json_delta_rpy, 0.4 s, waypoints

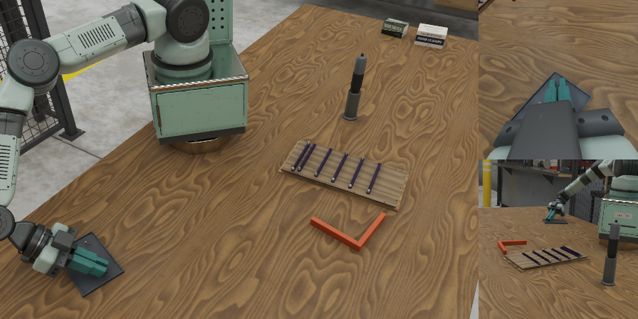R 443 -291 23, 22 78 -59, 96 -27 0, 7. Camera 1068 -147 809, -74 19 -65, 24 97 1

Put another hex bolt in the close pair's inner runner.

{"arm": {"position": {"x": 0.0, "y": 1.1, "z": 6.4}, "rotation": {"roll": 0.0, "pitch": 0.1, "yaw": 0.0}, "grip": 0.00}}
